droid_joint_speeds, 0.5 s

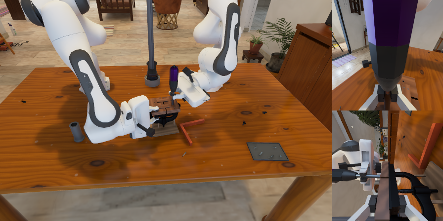R joints 2 40 18 118 79 82 -65, 475 10 133, -40 92 0, 0 0 -100, 33. L joints 0 2 20 159 130 69 19, 438 88 203, 40 -91 -13, -91 -42 8, 11. Camera 1118 3 669, -78 6 -63, 7 100 1

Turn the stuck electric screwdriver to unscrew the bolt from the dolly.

[0.00, 0.00, 0.00, 0.00, 0.00, 0.00, 0.00, 1.00, 0.00, 0.00, 0.00, 0.00, 0.02, 0.00, -0.01, 1.00]
